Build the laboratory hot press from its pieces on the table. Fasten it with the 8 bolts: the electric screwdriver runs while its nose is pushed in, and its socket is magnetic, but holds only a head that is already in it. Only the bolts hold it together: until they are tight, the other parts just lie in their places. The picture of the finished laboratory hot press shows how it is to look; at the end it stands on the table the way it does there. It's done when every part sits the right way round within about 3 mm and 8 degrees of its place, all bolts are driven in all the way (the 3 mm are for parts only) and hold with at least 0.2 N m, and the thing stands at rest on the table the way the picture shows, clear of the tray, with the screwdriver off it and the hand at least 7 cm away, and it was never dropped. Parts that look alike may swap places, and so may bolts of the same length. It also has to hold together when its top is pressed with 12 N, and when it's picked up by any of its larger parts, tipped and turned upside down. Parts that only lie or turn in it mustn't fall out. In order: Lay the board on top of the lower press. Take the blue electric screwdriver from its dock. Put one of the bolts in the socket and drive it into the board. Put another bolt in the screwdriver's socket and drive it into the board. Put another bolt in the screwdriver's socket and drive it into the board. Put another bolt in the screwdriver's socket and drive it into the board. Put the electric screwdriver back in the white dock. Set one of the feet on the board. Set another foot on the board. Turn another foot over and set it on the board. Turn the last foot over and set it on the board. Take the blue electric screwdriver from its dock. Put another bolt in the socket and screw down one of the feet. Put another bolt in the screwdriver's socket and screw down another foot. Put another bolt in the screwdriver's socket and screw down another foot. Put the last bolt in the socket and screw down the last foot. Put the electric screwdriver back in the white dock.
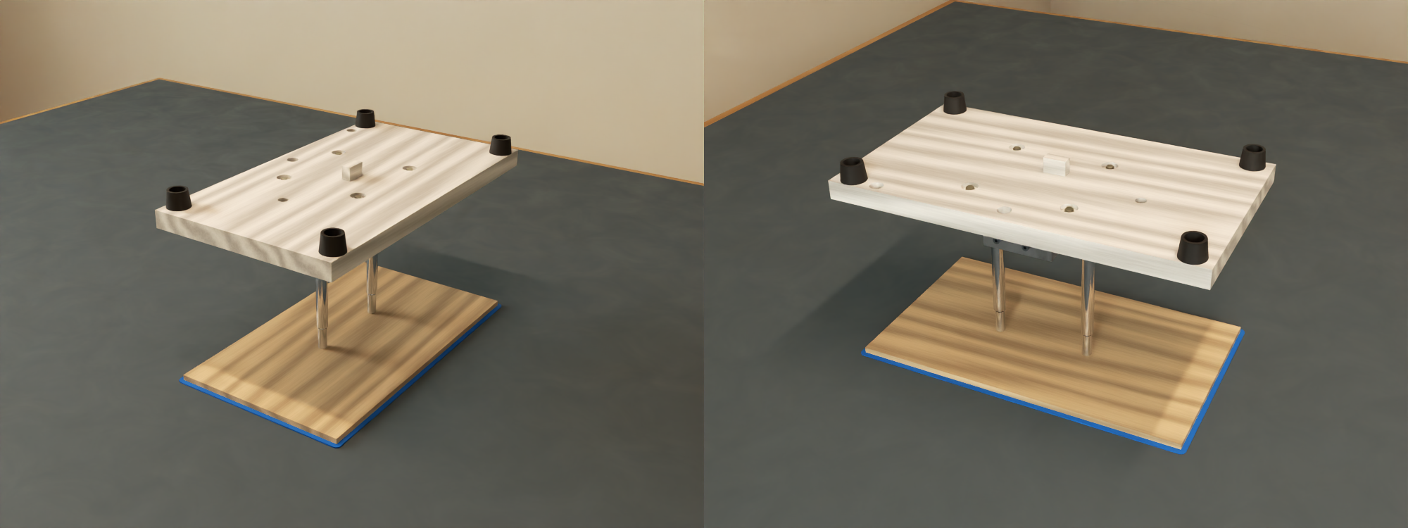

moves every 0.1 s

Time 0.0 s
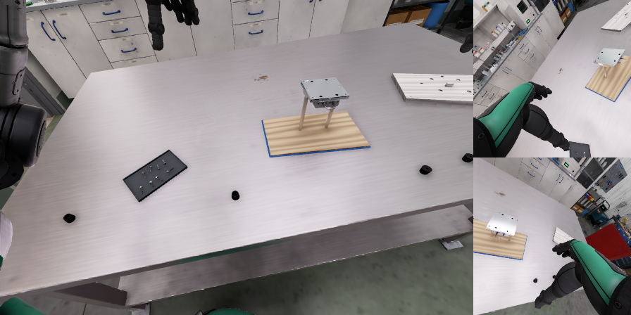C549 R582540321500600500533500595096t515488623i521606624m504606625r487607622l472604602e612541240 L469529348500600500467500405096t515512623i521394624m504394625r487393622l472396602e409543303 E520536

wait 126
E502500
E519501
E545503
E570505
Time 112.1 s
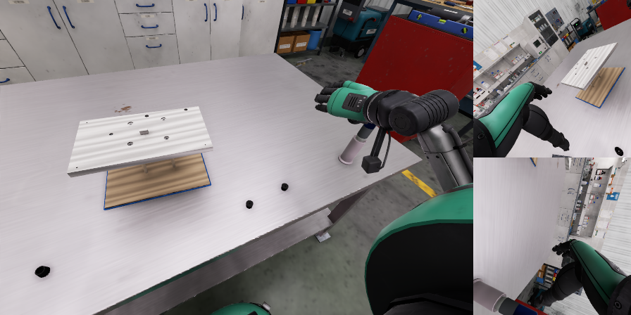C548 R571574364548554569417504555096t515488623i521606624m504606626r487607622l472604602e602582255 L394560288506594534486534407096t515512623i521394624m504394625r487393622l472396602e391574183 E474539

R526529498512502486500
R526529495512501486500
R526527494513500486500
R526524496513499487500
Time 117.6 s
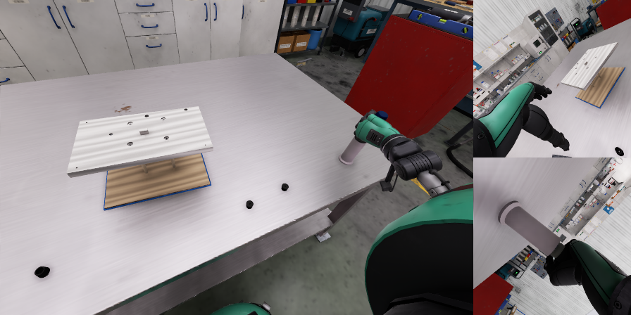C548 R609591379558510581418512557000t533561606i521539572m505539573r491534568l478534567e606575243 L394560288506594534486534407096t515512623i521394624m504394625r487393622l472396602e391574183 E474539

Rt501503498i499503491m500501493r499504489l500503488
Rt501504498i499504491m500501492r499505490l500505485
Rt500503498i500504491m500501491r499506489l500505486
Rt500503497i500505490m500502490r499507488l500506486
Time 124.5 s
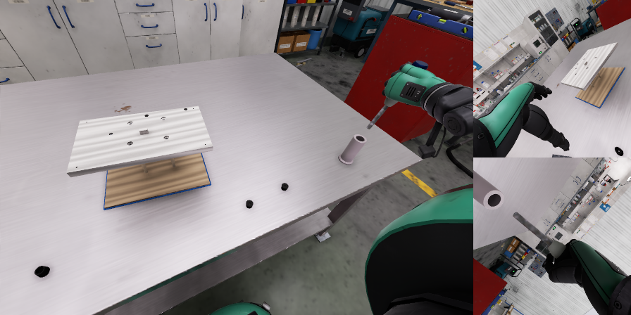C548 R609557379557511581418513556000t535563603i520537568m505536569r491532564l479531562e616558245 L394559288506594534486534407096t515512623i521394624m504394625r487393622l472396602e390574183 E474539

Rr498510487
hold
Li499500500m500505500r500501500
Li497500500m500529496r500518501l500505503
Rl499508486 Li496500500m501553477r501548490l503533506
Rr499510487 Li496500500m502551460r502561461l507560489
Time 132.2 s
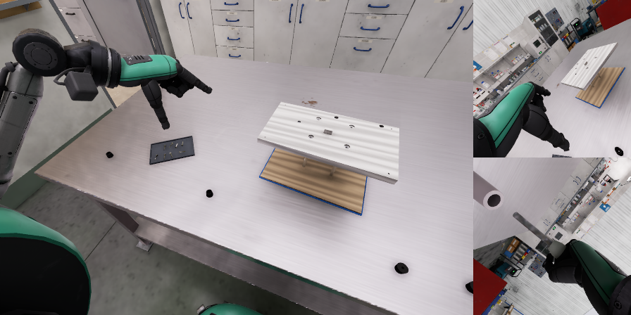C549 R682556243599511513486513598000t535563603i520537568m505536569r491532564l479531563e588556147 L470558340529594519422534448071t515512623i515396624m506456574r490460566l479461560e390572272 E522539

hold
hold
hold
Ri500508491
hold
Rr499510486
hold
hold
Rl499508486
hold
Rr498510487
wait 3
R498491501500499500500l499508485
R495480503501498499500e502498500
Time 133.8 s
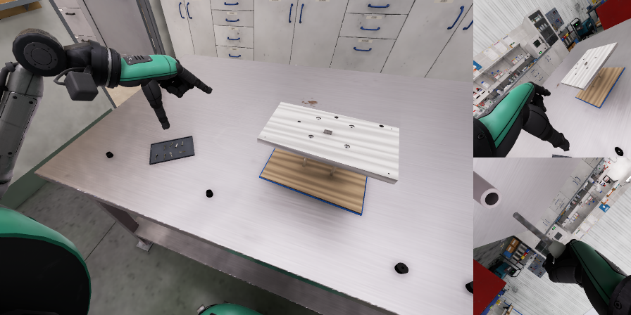C549 R681553243598511514485512598000t535563603i520537568m505536569r490532564l478530562e588556147 L470558340529594519422534448071t515512623i515396624m506456574r490460566l479461560e390572272 E522539

R485476511504497499500e500511504
R474480520506495498500r499510487
R466485525508494496500
R462489525510494495500
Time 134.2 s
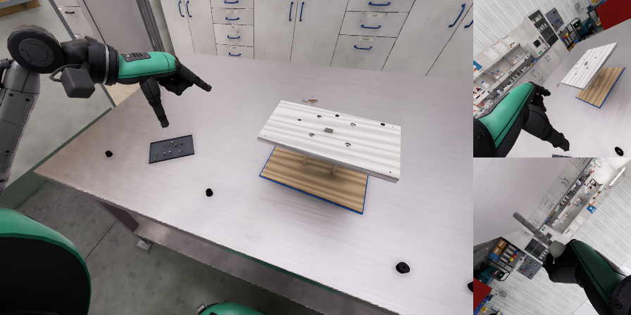C549 R670544252598504521478504598000t535563603i520537568m505536569r491532564l478530562e587561149 L470557340529594519422534448071t515512623i515396624m506456574r490460566l479461560e390571272 E522539

R462491525511493495500l500509486
R462493525511493495500
R464495526511493495500
R465496528510493495500e487533522
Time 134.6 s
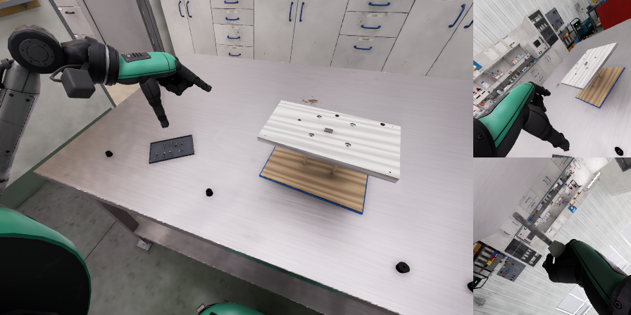C549 R654541263595492531469491595000t535563603i520537568m505536569r491532564l479530562e582574154 L470557340529594519422534448071t515512623i515396624m506456574r490460566l479461560e390571272 E522539

R467497531508494495500r500510487
R468496533506494495500
R469496535504494496500
R470496537502495497500
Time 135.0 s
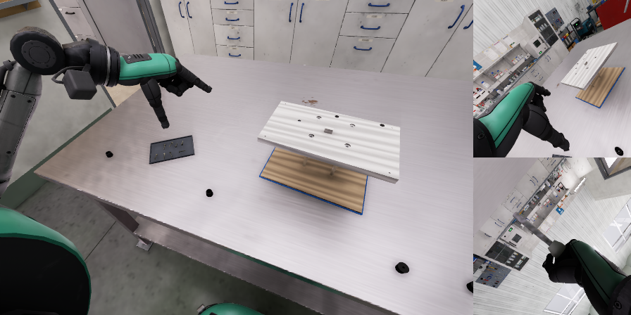C549 R643540276592483536461486591000t535563603i520537568m505536569r491532564l479530562e579586167 L470557340529594519422534448071t515512623i515396624m506456574r490460566l479461560e390571272 E522539

R470495538500495499500
R469493539498496500500r499510487
R467492539495496500500
R466491538494496500500e515503539
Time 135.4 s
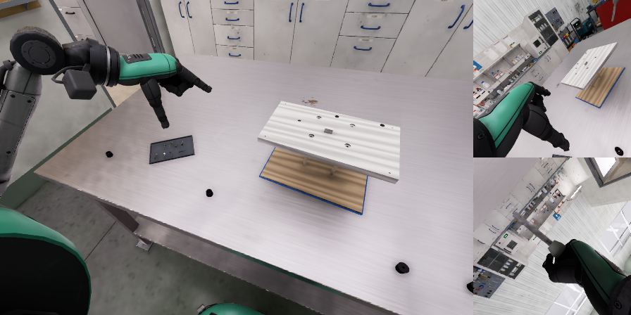C549 R628537295589482542456490589000t535563603i520537568m505536569r491532564l479530562e583592182 L470557340529594519422534448071t515512623i515396624m506456574r490460566l479461560e390571272 E522539

R466490536493496501500
R467490535491497503500
R469492534490497503500
R471493534490497503500e512491549
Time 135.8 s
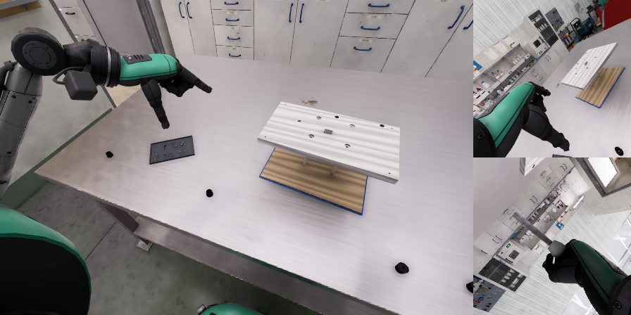C549 R614534311588490547453499588000t535563603i520537568m505536569r491532564l479530562e590591201 L470557340529594519422534448071t515512623i515396624m506456574r490460566l479461560e390572272 E522539

R472494535489497504500r498510487l499509487
R472494536489498504500
R473495537489498504500
R473497537489497504500
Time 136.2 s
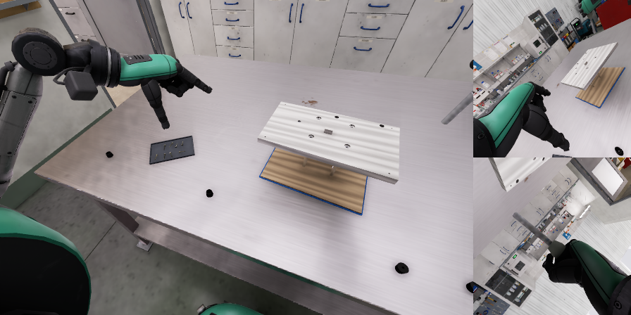C549 R603532327587501550450510586000t535563603i520537568m505536569r490532564l479531562e592586224 L470558340529594519422534448071t515512623i515396624m506456574r490460566l479461560e390572272 E522539

R475497535491497504500
R477497533493497504500r499510487
R481497527495497503500
R484498520496497502500e489493521
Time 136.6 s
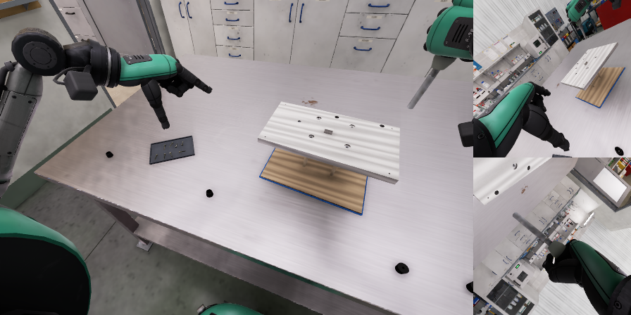C549 R593531340585509552447516583000t535563603i520537568m505536568r491532564l479531562e588580240 L470558340529594519422534448071t515512623i515396624m506456574r490460566l479461560e391572271 E522539

R490499512
hold
hold
hold
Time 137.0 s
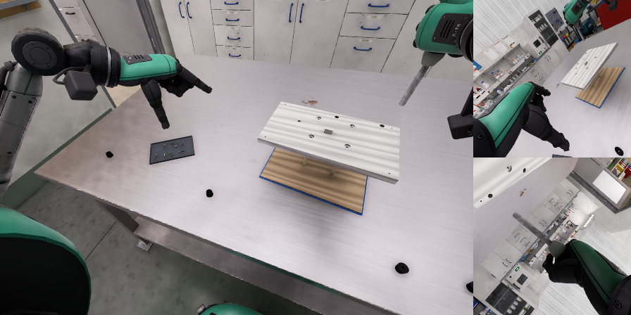C549 R592531342584510553446517582000t535563603i520537568m505536568r491532564l479531562e586579244 L470557340529594519422534448071t515512623i515396624m506456574r490460566l479461560e390572272 E522539

hold
R499499500
hold
hold
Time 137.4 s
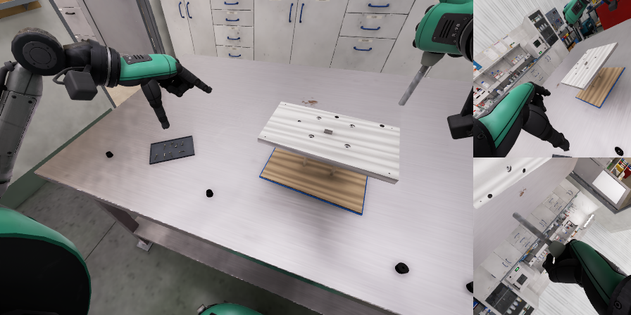C549 R591531342584510553446517582000t535563603i520537568m505536568r491532564l479531562e586579244 L470557340529594519422534448071t515512623i515396624m506456574r490460566l479461560e391572272 E522539

B499503500
B497511500
B495522500
B492532499
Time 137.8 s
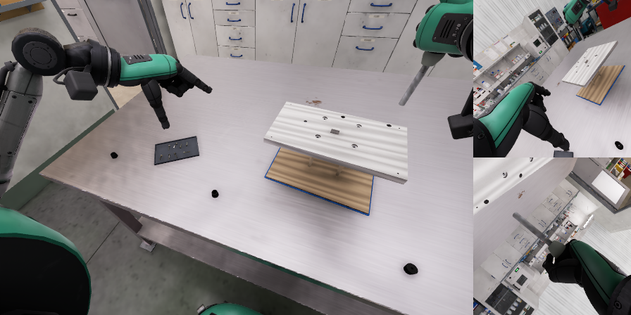C548 R590534346583510555444516581000t535563603i520537568m505536568r491532564l479531562e587581247 L468559341528594519423534446071t515512623i515396624m506456574r490460566l479461560e391574271 E522539

B490539499
B489543499
Ri501507490r500510487 B489543500
B490539500
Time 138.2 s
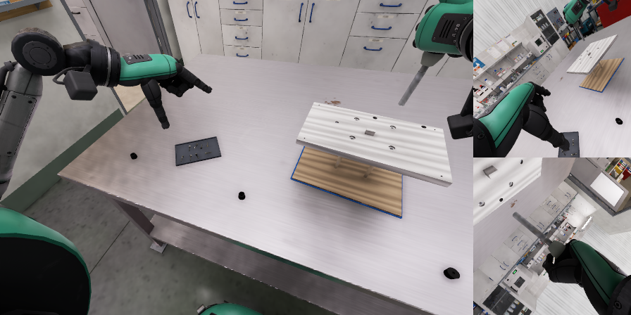C548 R591535346583510555444517581000t535563603i520537568m505536568r491532564l479531562e591583247 L470562341528594519423534446071t515512623i515396624m506456574r490460566l479461560e395576270 E522539

B492532499
Rm500506488 B495522499
B497510500
Rr499510488
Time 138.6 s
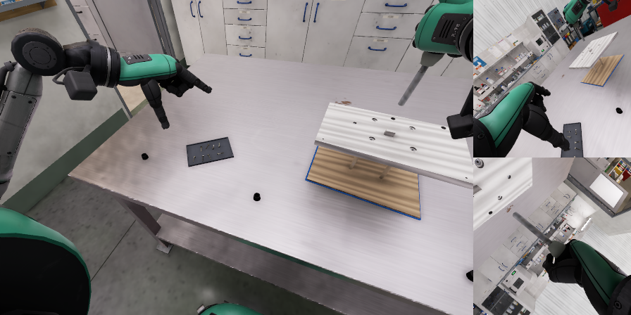C548 R595533345583510555444517581000t535563603i520537568m506536568r491532564l479531562e593581246 L474560340529594519423535446071t515512623i515396624m506456574r490460566l479461560e397574270 E522539

hold
hold
R498499500
hold
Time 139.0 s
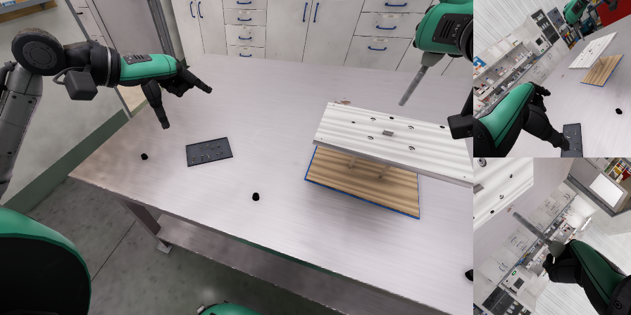C548 R595534345583510555444517581000t535563603i520537568m506536568r491532564l479531562e592581246 L473560340528594519423534446071t515512623i515396624m506456574r490460566l479461560e395574270 E522539

Rr498510488
hold
hold
hold
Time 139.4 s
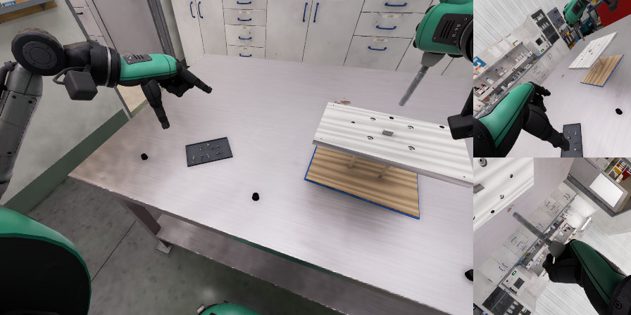C548 R595534345583510555444517581000t535563603i520537568m506536568r491532564l479531562e591581246 L473560340528594519423534446071t515512623i515396624m506456574r490460566l479461560e395574270 E522539

hold
Ri500507491
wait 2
E492500
E472500
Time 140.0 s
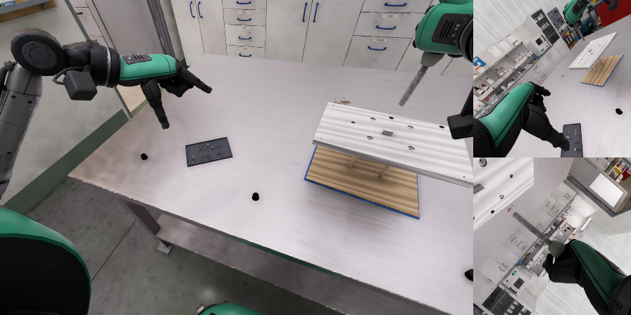C548 R595534345583510555444517581000t535563603i520537568m506536568r491532564l479531562e592581246 L473560340528594519423534446071t515512623i515396624m506456574r490460566l479461560e395574270 E521539

E449500
E438499
E449499
Rr499511488
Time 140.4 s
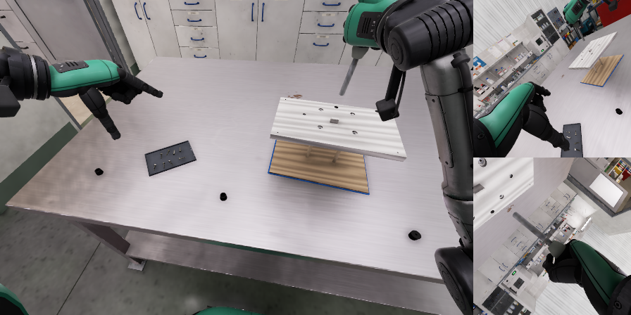C550 R566535358572510569430517570000t535563603i520537568m506536568r491532564l479531562e581582260 L448561331524594524434534433071t515512623i515396624m506456574r490460566l479461560e384575248 E509539

hold
hold
hold
hold
hold
Rl499509488
hold
hold
hold
hold
hold
hold
Rl499508487
hold
hold
Rm499506488
hold
hold
hold
hold
Rm500506488l500509487
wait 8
Rm500506488l499508486
Rr499510487
hold
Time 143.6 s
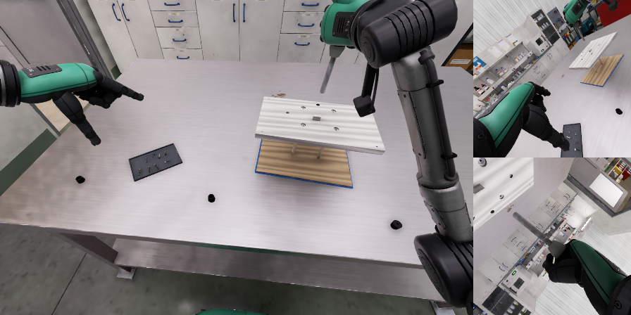C550 R557535362567510574426517565000t535563603i520537568m505536568r491532564l478531562e578582266 L440561327523594526439534429071t515512623i515396624m506456574r490460566l479461560e383575240 E506539

hold
hold
hold
hold
hold
hold
Rl500509487
Ri500508491
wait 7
Rl499508487
hold
Ri501507491m501506488
hold
hold
Rm500506488
hold
hold
hold
Rl500509488
hold
Rm499506488
hold
hold
hold
Rr499510488l499508487 Li500501500
L499506504499501500500t500494501i500506501
L499517512497502501500t500489502i500510501
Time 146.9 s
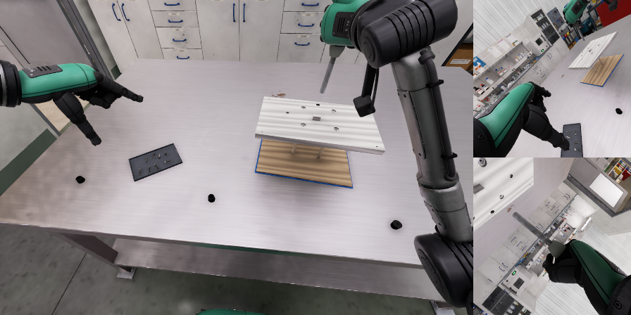C550 R557535362567510574426517565000t535563603i520537568m505537568r491532564l478531562e578582266 L440562328523594525438534429067t515511623i515401626m506456574r490460566l479461560e382575240 E506539

L498527520495503502500t500488501i500509500
L497533525494504502500t500489499i500506498
Rm500506488 L497536527493505502500t500490492i500507490
L497537527493505502500t500489486i500511483
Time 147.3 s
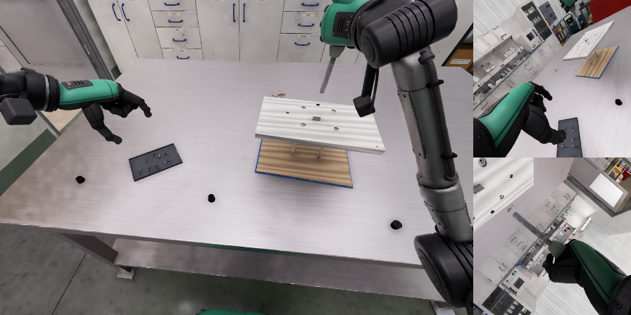C550 R557535362567510574426517565000t535563603i520537568m505537568r491532564l478531562e578582266 L439575337521597515433525430044t515494623i515413623m506456574r490460566l479461560e382572245 E506539

L497538527493505502500t501490484i501510484
Ri500507491 L497538527493505502500t501490489i501510491
L498538527493505503500t501488495i501510498
L498538527494504503500t500490498i501511500
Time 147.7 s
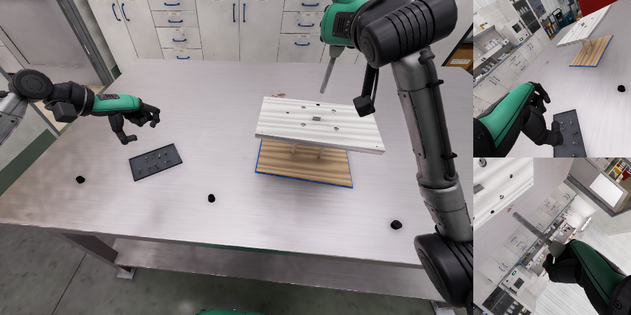C550 R557535362567510574426517565000t535563603i520537568m505537568r491532564l479531562e578582266 L438592348518598502427515433023t517480607i517428607m506456574r490460566l479461560e386573257 E506539

L497537528494504502500t501490499i501511500
L497537528494504502500t501494500i501505500
L498534525495504502500t501496500i501504500
L498530520496503502500t500498501i500501500
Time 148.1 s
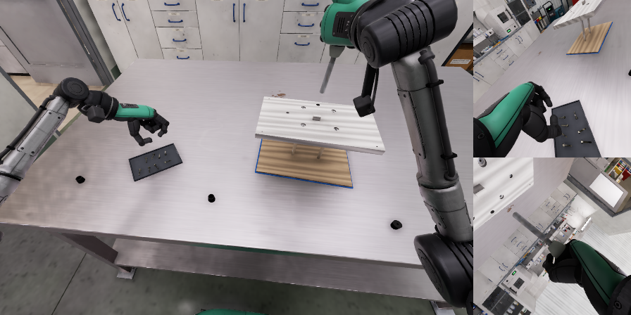C550 R557535362567510574426517565000t535563603i520537568m505537568r491532564l479531562e578582266 L437608359516598492423507437009t518470606i518437608m506456574r490460566l479461560e396575269 E506539

L499524513497503502500t500501499i501506498m500500499r500500499l500500499
Rl500509487 L499518507498502502500t500494496i502512495m500500497r500500497l501500498
Ri500507490 L499511503499501501500t501487493i503515492m500500497l501500497
L500505501i501510495m500500497r500500497
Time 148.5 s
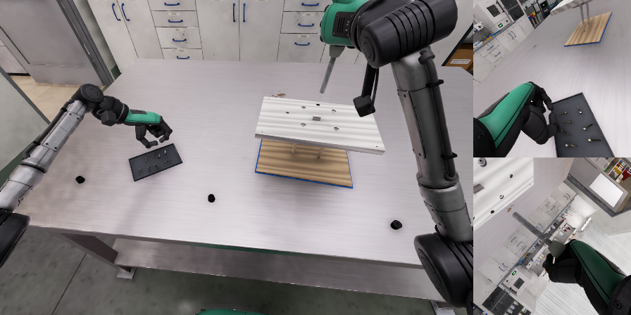C550 R557535362567510574426517565000t535563603i520537568m505537568r491532564l479531562e578582266 L436616363513598487421503439000t518464603i520449603m506456572r490460564l479461558e402575274 E506539

L500501500500500500500t500503502i498490505m500500502r500500502l500500502
Lm500500502r500500502l500500502
Lt499505504m500500502r500500502
Lt500502502m500500502r500499501l500500501
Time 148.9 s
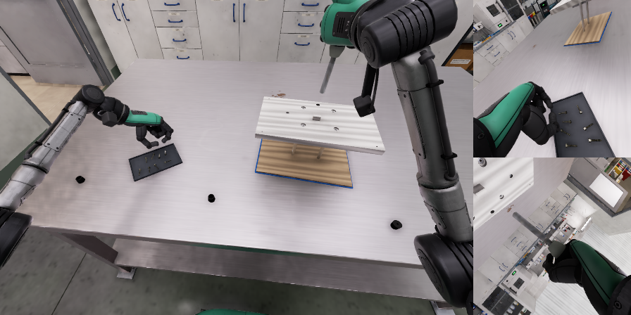C550 R557535362567510574426517565000t535563603i520537568m505537568r491532564l479531562e578582266 L436617363513598487421503439003t518466605i518440608m506456573r490460565l479461559e402575274 E506539

L500499499
Rl499508487 Lm500500501r500500501
hold
hold
hold
hold
hold
Rm501506488
hold
Ri501507491
hold
Rm500506488
hold
Rl500509487
hold
Rm499506488
hold
hold
hold
hold
Rl499508487
hold
Ri500507491
hold
hold
Rm500506488
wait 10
Rl500509487
hold
hold
hold
hold
hold
hold
hold
hold
hold
Rl499508487
hold
Rm501506488
hold
Rr498510488
hold
Rm500506488
hold
hold
hold
Rr499510488
Rm499506488
Rl500509487
hold
hold
hold
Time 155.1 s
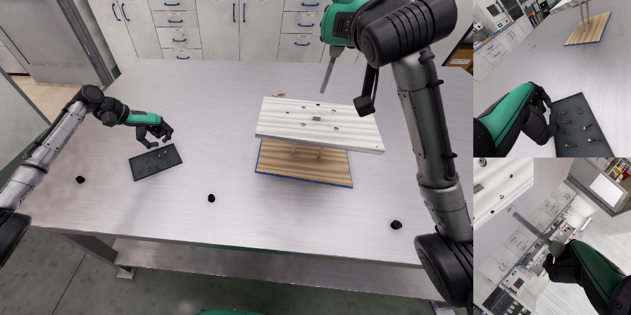C550 R557535362567510574426517565000t535563603i520537568m505536568r491532564l478531562e578582266 L436616363513598487421503439004t518467606i518439608m506456574r490460566l479461560e402575274 E506539

hold
hold
hold
Rm500506488
hold
Rr499510488
Rl499508487
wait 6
Ri501507491
Rr500511488l500509487
L500500500500501500500
L502503499500507501500
Rm500506488 L504507499500513501500
Rr499510488 L505509499499516501500
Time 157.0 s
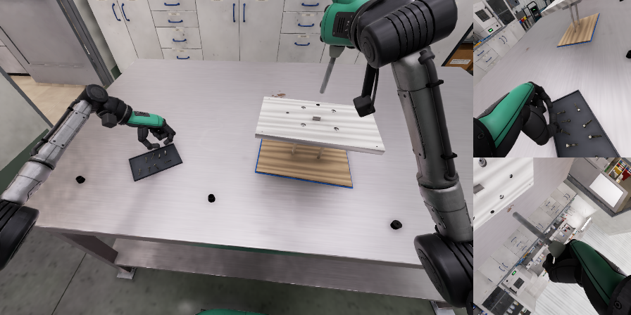C550 R557535362567510574426517565000t535563603i520537568m505537568r491532564l479531562e578582266 L437618363511598486415502447004t518467606i518439608m506456574r490460566l479461560e404575277 E506539

L505509499499516502500
L504508498500516502500
Rr498510488 L503507499500514501500
L502506499499512501500
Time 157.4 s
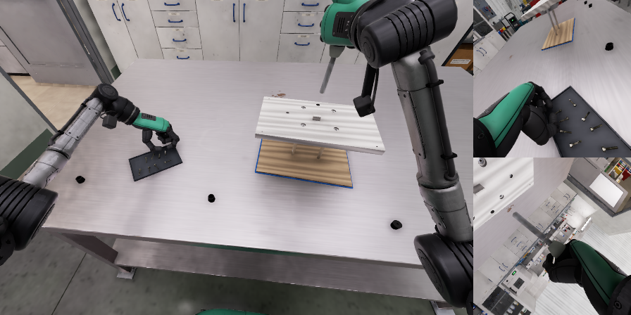C550 R557535362567510574426517565000t535563603i520537568m506537568r491532564l479531562e578582266 L439622362505598483405500470004t518467606i518439608m506456574r490460566l479461560e410572283 E506539

Ri500507491 L501505500499509501500
L500503500500507501500
L500502500500505501500
Rl499508487 L500502499500504501500
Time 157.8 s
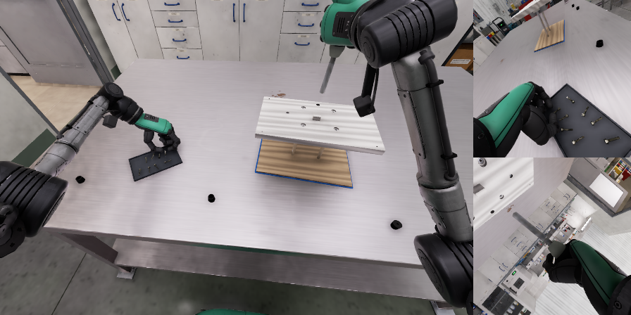C550 R557535362567510574426517565000t535563603i520537568m505537568r491532564l479531562e578582266 L439624362503598482402499478004t518467606i518439608m506456574r490460566l479461560e414569287 E506539

L500502499500504500500
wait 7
Rr499510488l500509488
hold
L500501500
hold
hold
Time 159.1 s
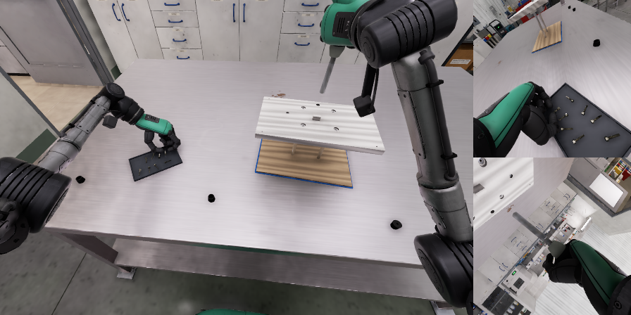C550 R557535362567510574426517565000t535563603i520537568m505537568r491532564l479531562e578582266 L439624362502598482402499482004t518467606i518439608m506456574r490460566l479461560e415568288 E506539

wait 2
L500502500
hold
Rl499508487 L500501499
Lt500499501i500501501
Lt500498499i500502499m500500499r500500499l500500499
Lt500496498i500503498m500500497r500500497l501500498
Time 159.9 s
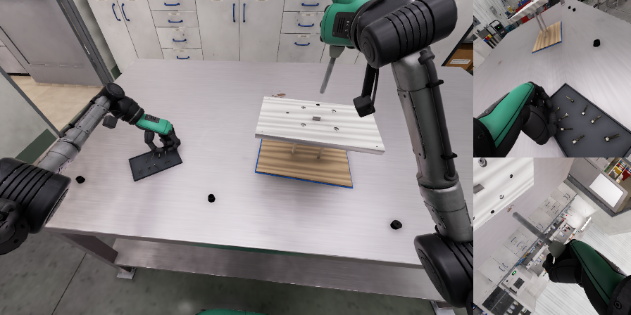C550 R557535362567510574426517565000t535563603i520537568m505537568r491532564l478531562e578582266 L439624362502598482402499482002t518466606i518440608m506456574r490460566l478461559e415568288 E506539

L499502500t500495498i501504498m500500497l501500497
Lm500500497r500500497
L500500500i500502500m500500497r500500497l501499497
Lt500498499i500502500m500500497r500500497
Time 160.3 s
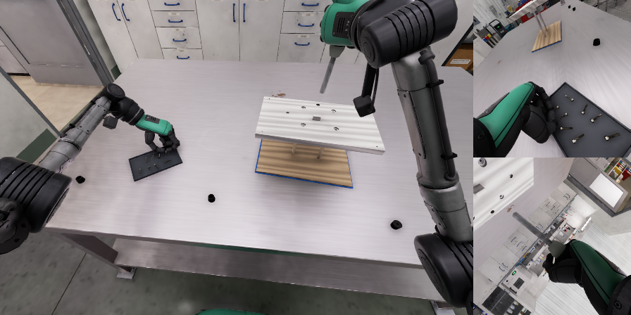C550 R557535362567510574426517565000t535563603i520537568m505537568r491532564l478531562e578582266 L438625362502598482402499482000t518461604i519444606m506456570r490460563l479461557e416568288 E506539

Rr500510488 L500500499i500502500m500500497r500500497l500500498
L500501499t500499500m500500497r500500497l500500498
Lm500500497r500499498
Rl500509488 L500501500m500499498l500499499
